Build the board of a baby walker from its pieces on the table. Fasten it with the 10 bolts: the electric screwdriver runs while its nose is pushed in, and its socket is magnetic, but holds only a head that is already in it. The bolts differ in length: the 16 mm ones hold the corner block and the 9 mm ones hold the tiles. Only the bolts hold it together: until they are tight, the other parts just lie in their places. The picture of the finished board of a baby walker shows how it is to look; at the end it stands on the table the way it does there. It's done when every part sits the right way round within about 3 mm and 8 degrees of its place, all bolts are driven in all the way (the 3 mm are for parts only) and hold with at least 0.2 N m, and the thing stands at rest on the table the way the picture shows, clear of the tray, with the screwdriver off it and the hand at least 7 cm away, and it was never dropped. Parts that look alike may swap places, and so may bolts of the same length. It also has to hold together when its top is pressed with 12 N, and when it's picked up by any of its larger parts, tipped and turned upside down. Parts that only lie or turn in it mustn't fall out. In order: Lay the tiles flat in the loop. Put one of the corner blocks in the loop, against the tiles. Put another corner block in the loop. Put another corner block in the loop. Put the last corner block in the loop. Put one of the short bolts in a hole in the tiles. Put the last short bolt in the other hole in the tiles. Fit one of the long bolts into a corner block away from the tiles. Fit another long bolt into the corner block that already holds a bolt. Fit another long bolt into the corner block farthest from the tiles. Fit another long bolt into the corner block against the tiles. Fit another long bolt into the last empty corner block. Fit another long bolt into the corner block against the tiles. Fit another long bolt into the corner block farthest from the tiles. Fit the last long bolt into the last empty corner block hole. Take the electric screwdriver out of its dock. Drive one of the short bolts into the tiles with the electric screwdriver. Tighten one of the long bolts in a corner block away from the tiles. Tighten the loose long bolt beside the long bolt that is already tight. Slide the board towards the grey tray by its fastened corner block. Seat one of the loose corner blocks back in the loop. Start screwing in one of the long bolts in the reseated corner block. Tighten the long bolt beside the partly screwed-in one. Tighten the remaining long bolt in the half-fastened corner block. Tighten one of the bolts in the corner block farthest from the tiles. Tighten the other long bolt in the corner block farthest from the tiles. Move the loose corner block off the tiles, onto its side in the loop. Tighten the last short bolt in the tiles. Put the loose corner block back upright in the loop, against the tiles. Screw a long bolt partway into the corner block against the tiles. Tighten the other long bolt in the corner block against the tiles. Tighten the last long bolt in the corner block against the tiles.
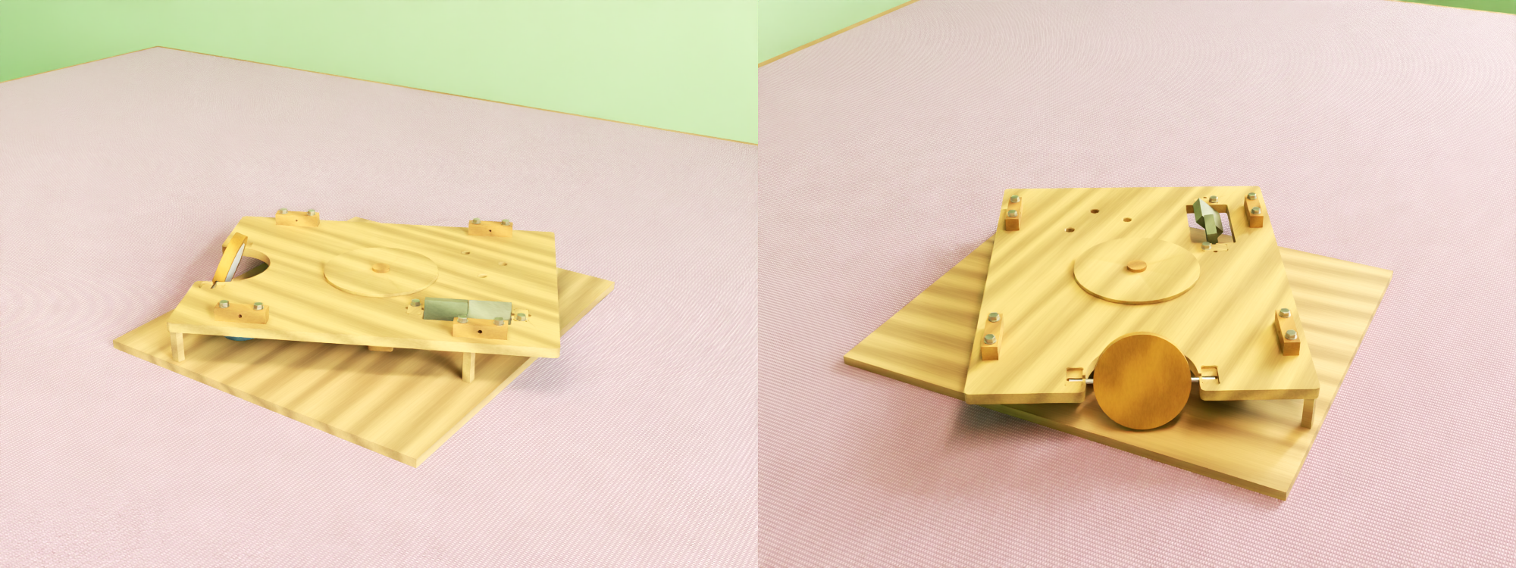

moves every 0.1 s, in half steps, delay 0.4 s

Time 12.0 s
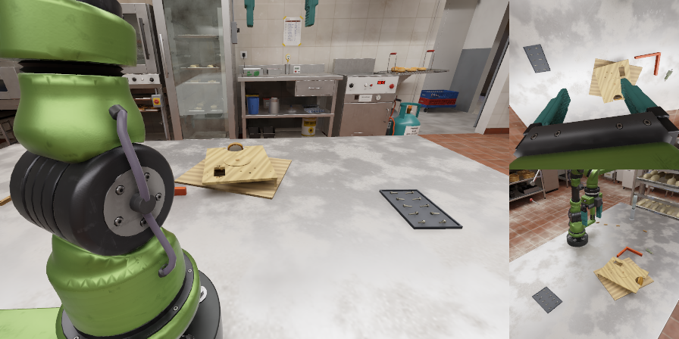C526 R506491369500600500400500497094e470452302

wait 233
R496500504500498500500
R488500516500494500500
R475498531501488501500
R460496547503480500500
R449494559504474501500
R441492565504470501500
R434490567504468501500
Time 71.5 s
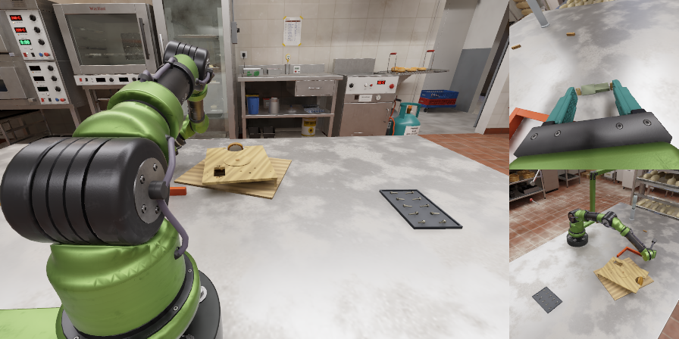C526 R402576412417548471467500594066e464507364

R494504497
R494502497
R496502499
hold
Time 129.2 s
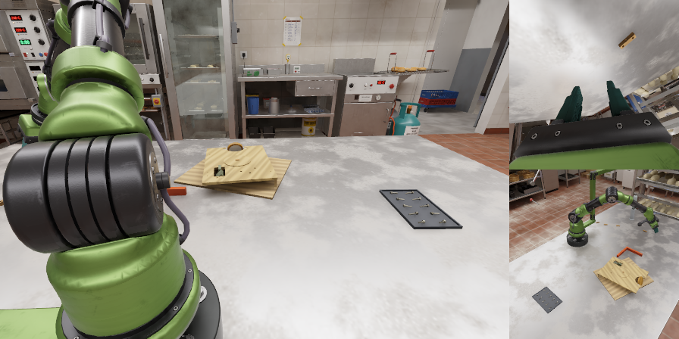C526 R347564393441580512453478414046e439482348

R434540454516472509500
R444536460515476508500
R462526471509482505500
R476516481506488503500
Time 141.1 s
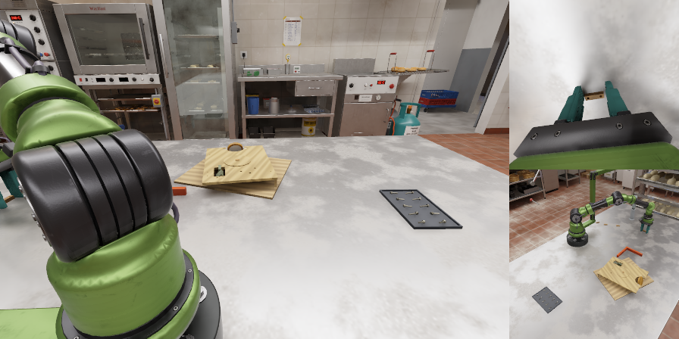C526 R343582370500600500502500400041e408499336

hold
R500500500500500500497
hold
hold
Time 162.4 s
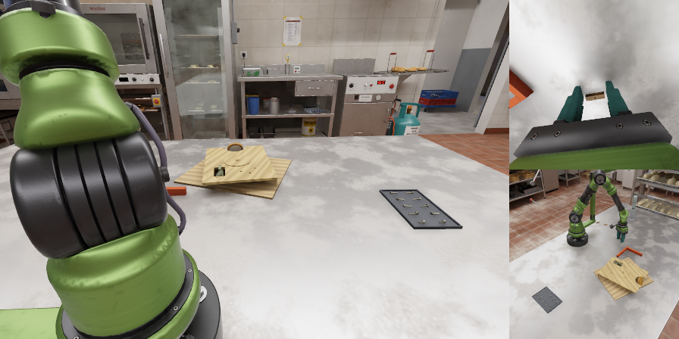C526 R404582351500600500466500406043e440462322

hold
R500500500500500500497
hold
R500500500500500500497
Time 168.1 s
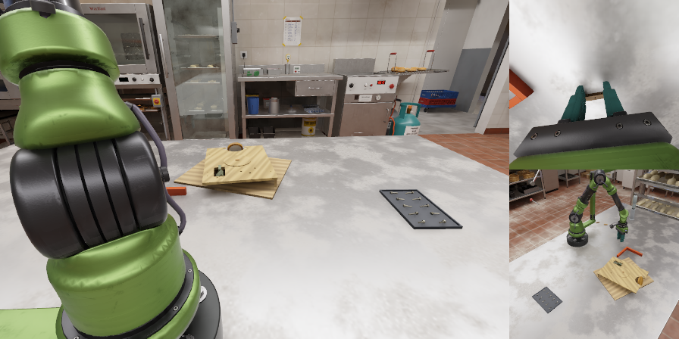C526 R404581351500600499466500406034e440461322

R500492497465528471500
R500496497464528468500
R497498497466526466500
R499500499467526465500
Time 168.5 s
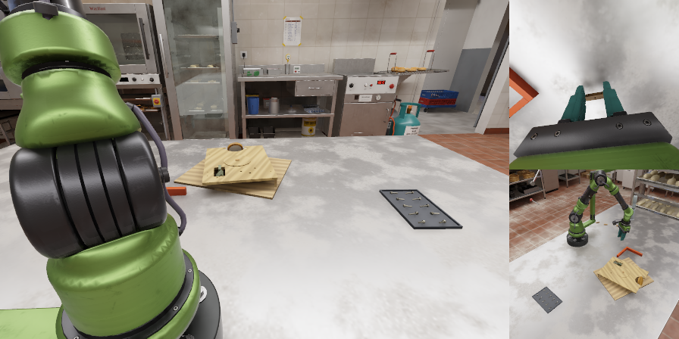C526 R404577351509599485456491411034e439463325

R498500496467524462500
R498502496468522460500
R497502497471520457500
R497502497474518460500
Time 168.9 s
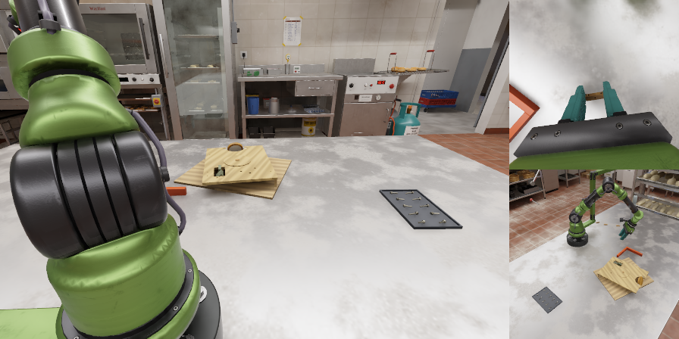C526 R404576351525587458436482425034e431474335

R497502497477516463500
R498500496480512471500
R500500497488508481500
R500500500494504489500
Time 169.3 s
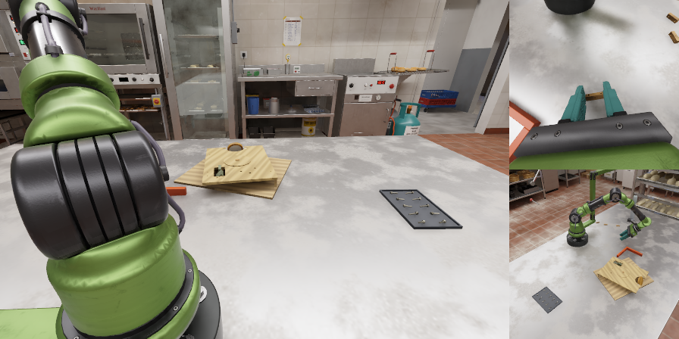C526 R403576351539566435420488441034e423489344

hold
hold
hold
hold
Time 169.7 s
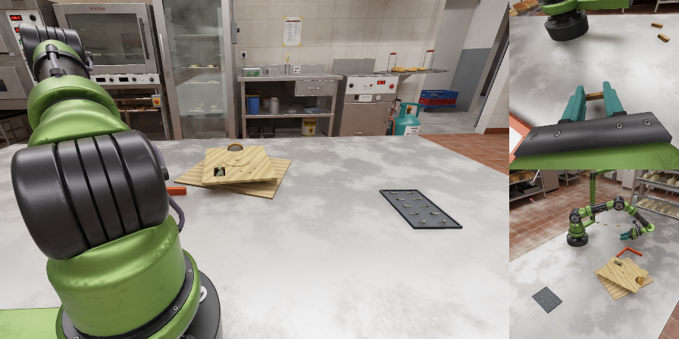C526 R403576350545547424414499449034e419502348

hold
R500502500
R500504500
R500508500
R501510499
R501510499
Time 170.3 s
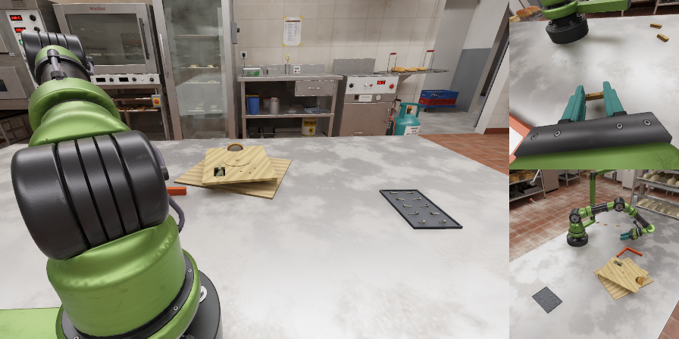C526 R403576350545545423414500449034e418503348

R501510499
R500510500
R499510501
R500500500
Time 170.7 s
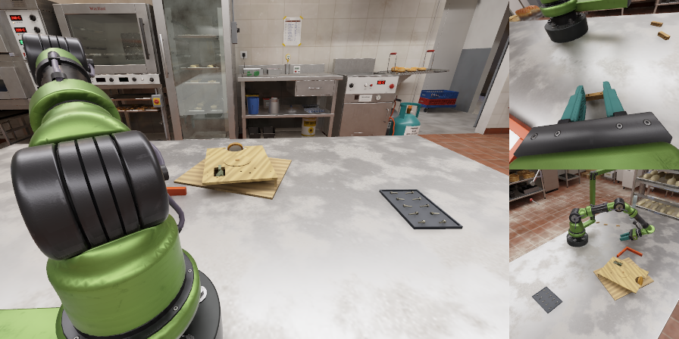C526 R403578350545545423414500449034e418504348

R500498500501500501497
hold
hold
hold
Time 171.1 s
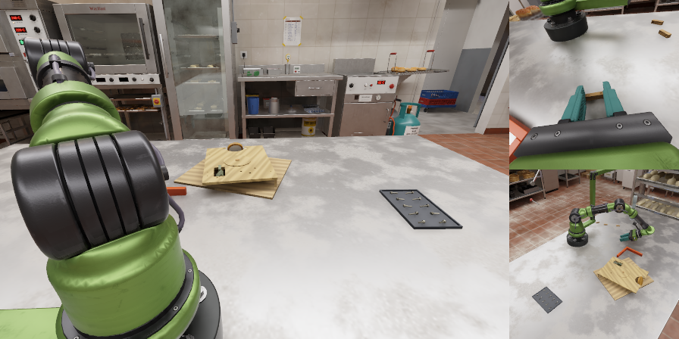C526 R403579350545545423414500450033e418505349

hold
hold
R500500500500500500514
R500500500500500500512
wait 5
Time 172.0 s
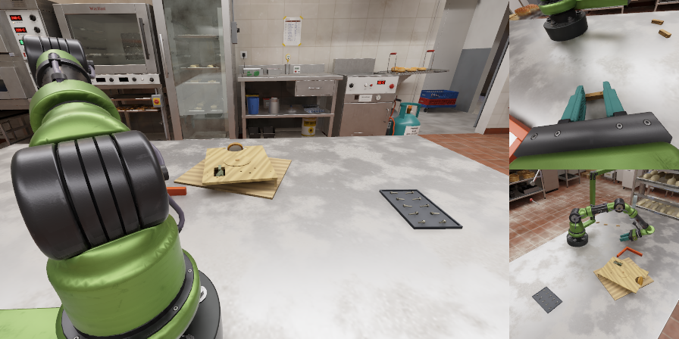C526 R403579350545546423414500450034e418505348

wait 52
R500496500503500503500
R500492500510500507500
R499490501523500513500
R497490503533500520500
R496490504542500525500
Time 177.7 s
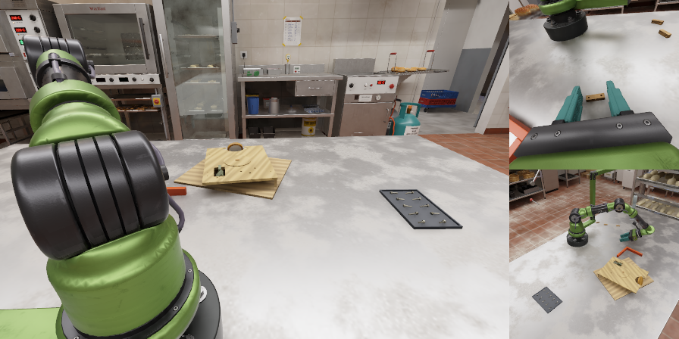C526 R403579350545546423414500450046e418505348

R496492507548500527500
R496496507552500529500
R496500507552500529500
R495500509551500530500
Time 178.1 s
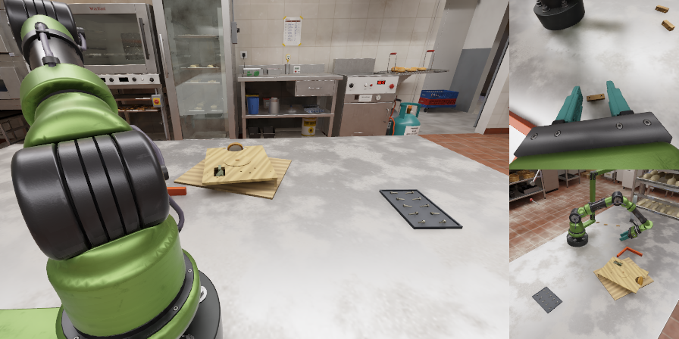C526 R403577350539564434414500450046e420494345

R496500510551500530500
R496500510548500527500
R496500507541500524500
R496500504531500517500
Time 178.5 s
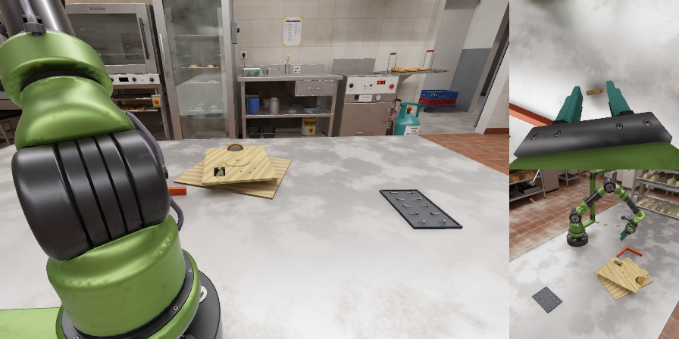C526 R402576351524588458413500450046e427474332

R497498503520500510500
hold
R499500501503498503500
hold
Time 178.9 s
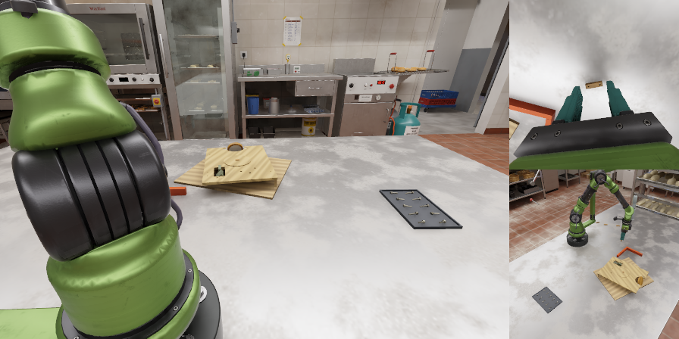C526 R401576353503600493413500450046e435462320

hold
hold
hold
hold
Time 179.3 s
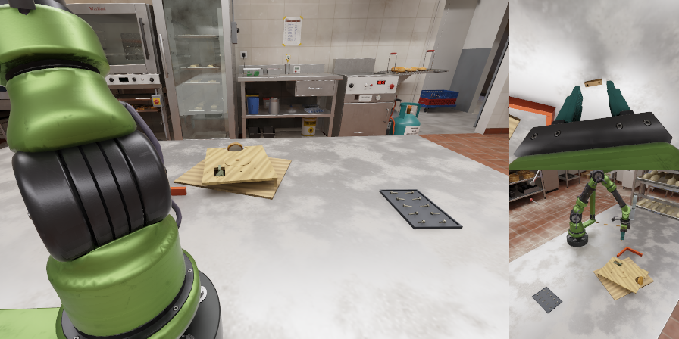C526 R401576353500600500413500450046e437460317

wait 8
R500504500
R501508499
R501512499
R501512499
R501512499
R501510499
R500512497
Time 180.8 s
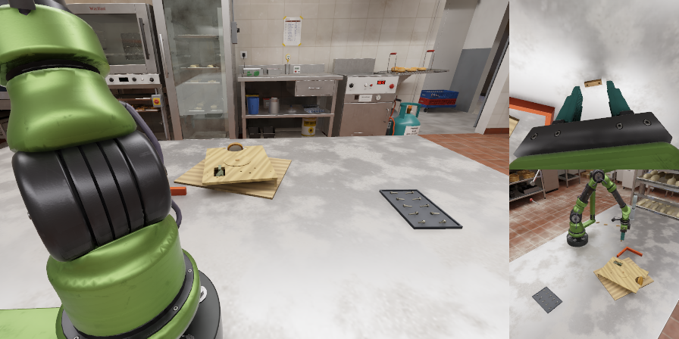C526 R401577353500600500413500450046e437460317

R499512499
R499514499
R500512500
R501512499
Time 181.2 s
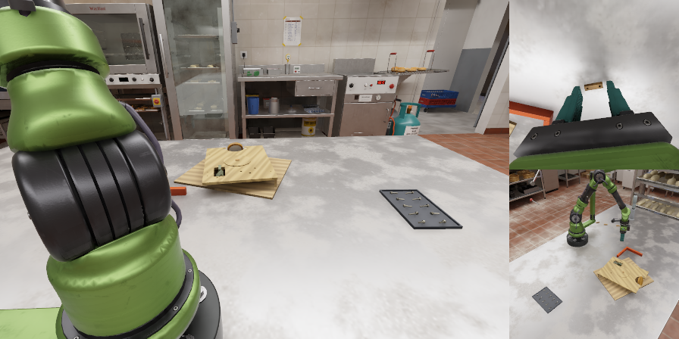C526 R401579353500600500414500450046e436461318

R503512500
R500500500
hold
R500500500
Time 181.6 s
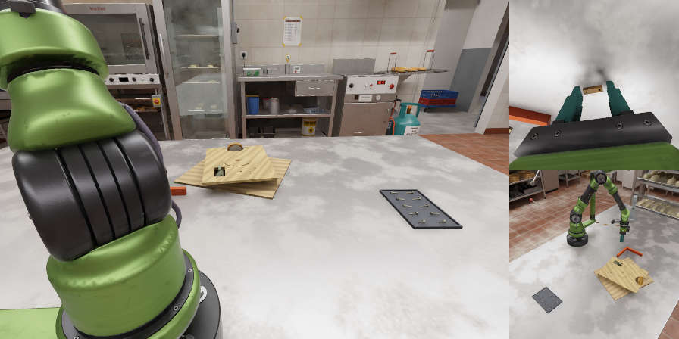C526 R401582353500600500413500450046e434462320

hold
hold
hold
R500500500500500500497
hold
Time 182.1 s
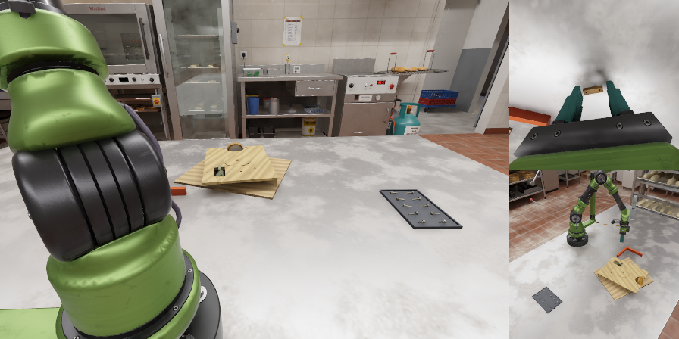C526 R401582353500600500413500450046e434462320

hold
R500500500500500500497
R500500500500500500497
hold
R500500500500500500497
hold
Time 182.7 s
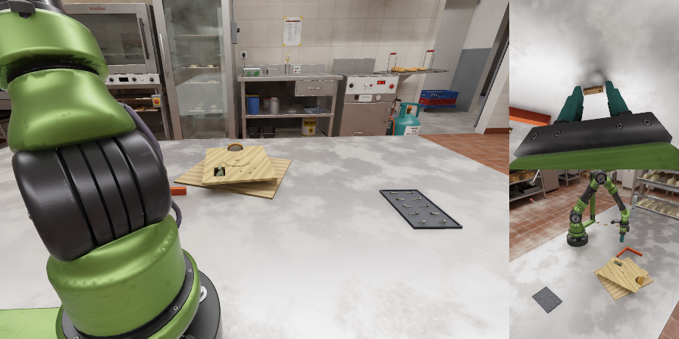C526 R401582353500600500413500450042e434462320

R500500500500500500497
hold
R500500500500500500497
hold
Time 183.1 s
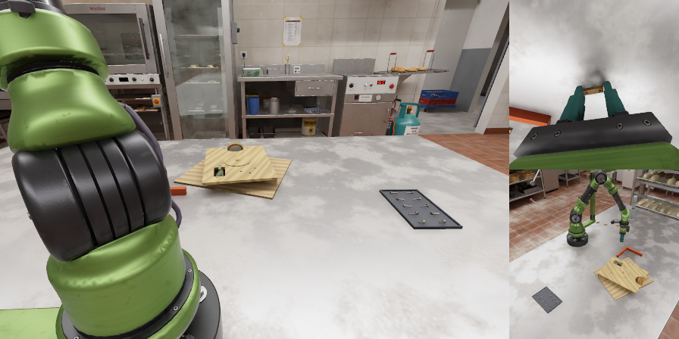C526 R401582353500600500413500450037e434462320

hold
R500500500500500500497
hold
hold
R500500500500500500497
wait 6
R500498500
R500492500
R502484504
R505470510500496500500
R512458516500490500500
R522450526500482500500
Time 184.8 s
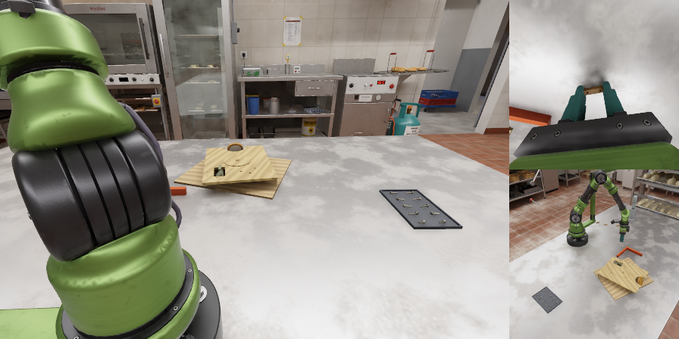C526 R401582353500600500413500450034e434462320

R534450537500476500500
R546454545500468500500
R555464550500462497500
R561474555500458497500
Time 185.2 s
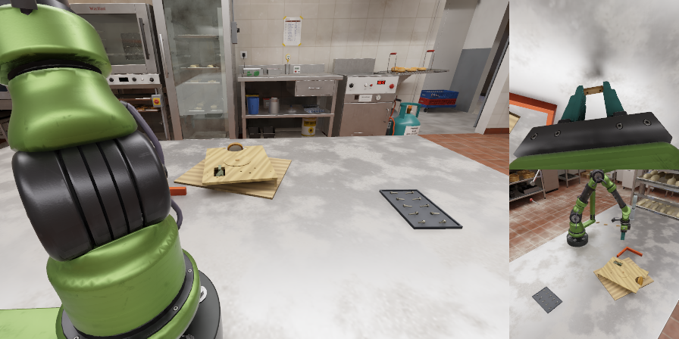C526 R403575355500600500416500446034e438460317

R566482555500458500500
R572488552500458500500
R575494549500458500500
R576502547500458500500
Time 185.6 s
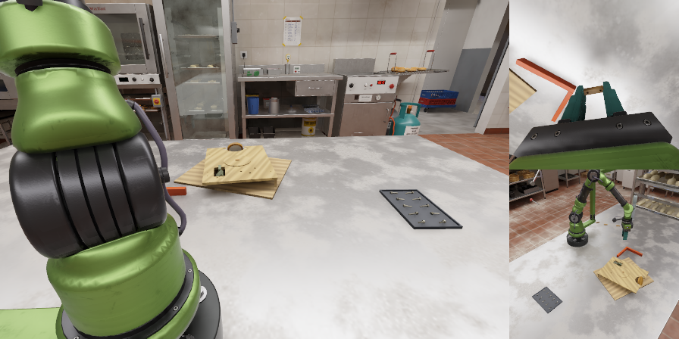C526 R413566365500600500432500427034e446457316

R579504544500458500500
R580504540501458499500
R581506536501458499500
R584512533501458499500
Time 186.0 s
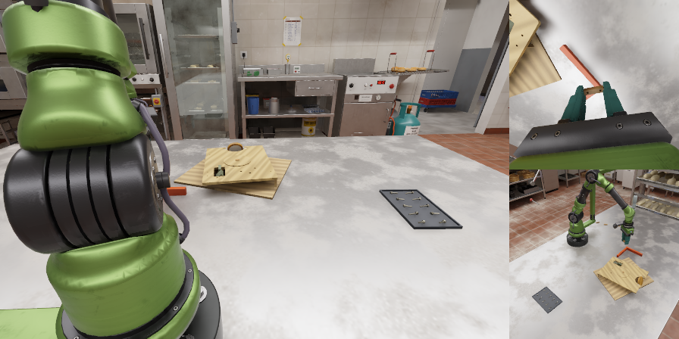C526 R428564376500600500458499409034e452457320

R581516527500460500500
R570518521500466500500
R556518513500474500500
R537516507501482499500
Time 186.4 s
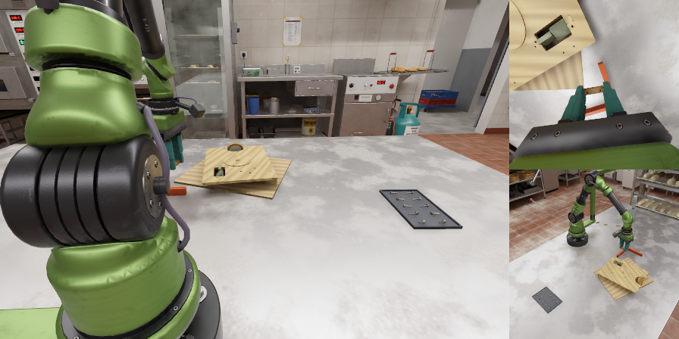C526 R445565385500600500487500401034e458459324

R519510503501490499500
R507506501500496500500
hold
hold
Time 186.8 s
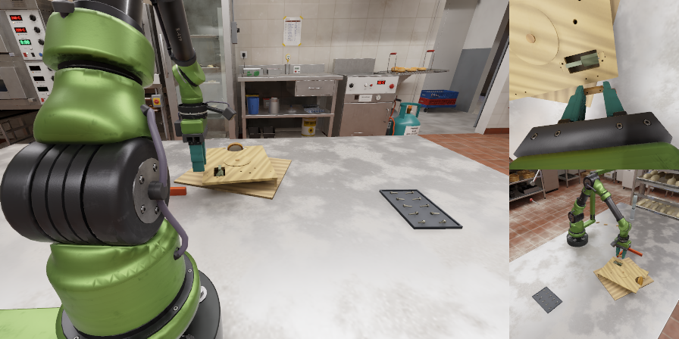C526 R459569388500600500510500400034e464461329

hold
hold
hold
hold
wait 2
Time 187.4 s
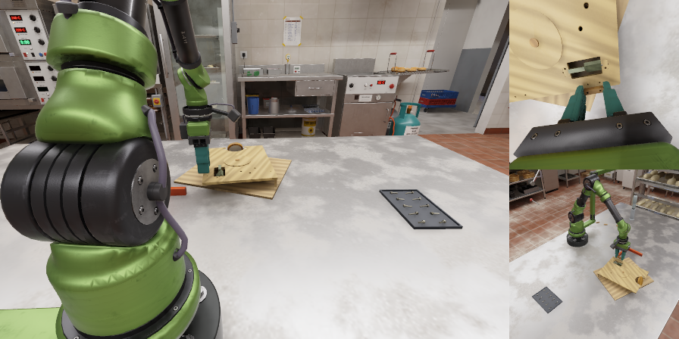C526 R461570389500600500513500401034e466462330

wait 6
R503504500
R506508500
R507510501
R507510501
R506512500
R501512499
R499510499
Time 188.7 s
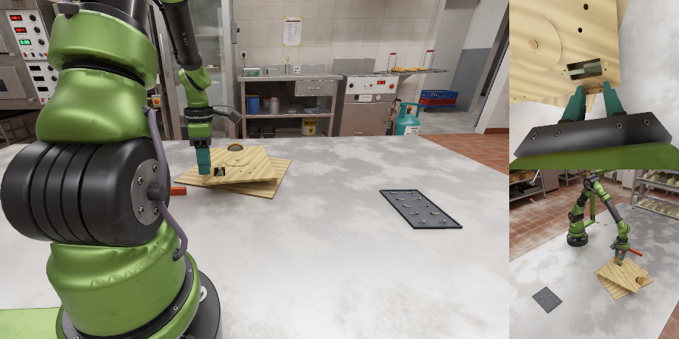C526 R462571389500600500513500401034e466462330

R499508499
R500500500
hold
hold
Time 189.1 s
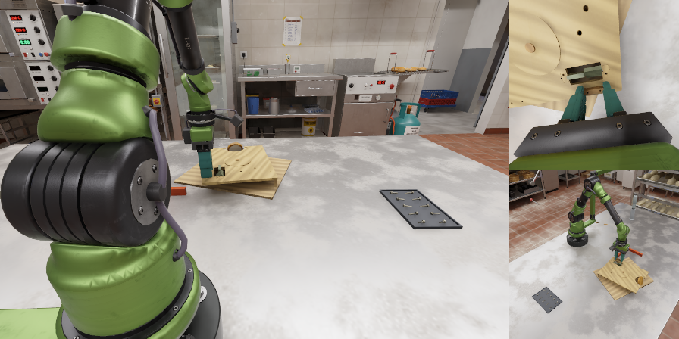C526 R462573389500600500513500401034e466463332

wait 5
R497500500
R497498500
R497496500
hold
hold
R499500501
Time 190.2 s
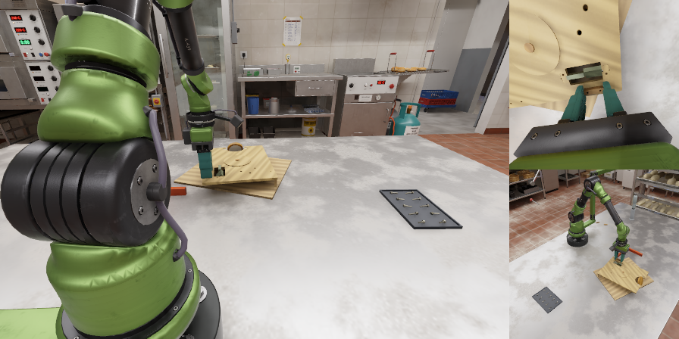C526 R462573389500600500513500401034e466463332

hold
hold
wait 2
R501502499
R501504499
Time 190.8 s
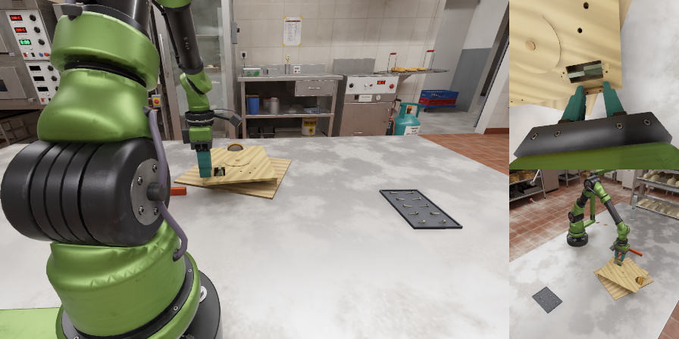C526 R462573389500600500513500401034e466463332

R501508499
R499508499
R500500500
hold
R500500500
hold
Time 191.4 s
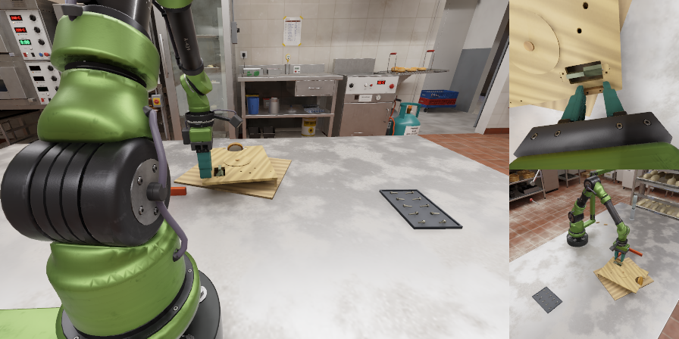C526 R462573389500600500513500401034e466463332

hold
hold
hold
R500500500500500500510
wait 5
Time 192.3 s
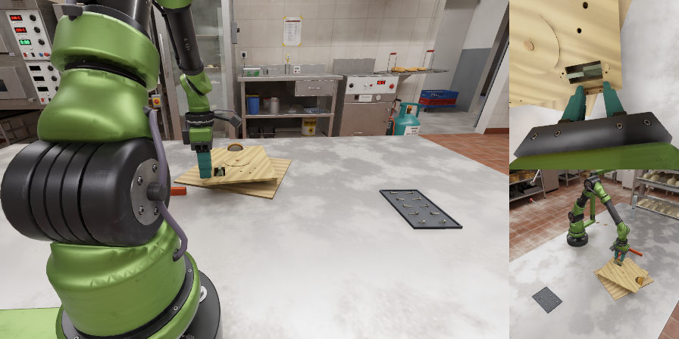C526 R462573389500600500513500401034e466463332

hold
hold
hold
hold
hold
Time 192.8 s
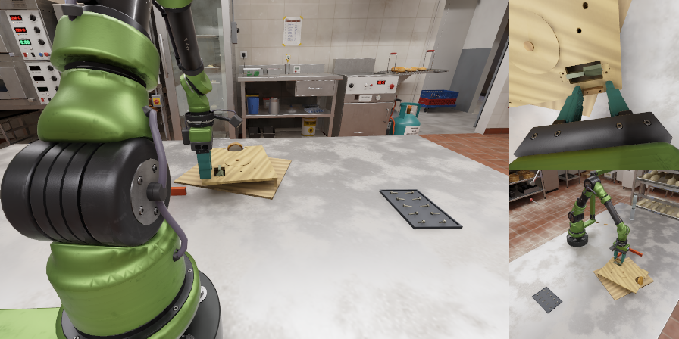C526 R462573389500600500513500401044e466463332

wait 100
R500494500
R500488500
R494478500500504497500
R484470499498512496505
R467468497498524493500
R449470494498534490500
R430474488499544486500
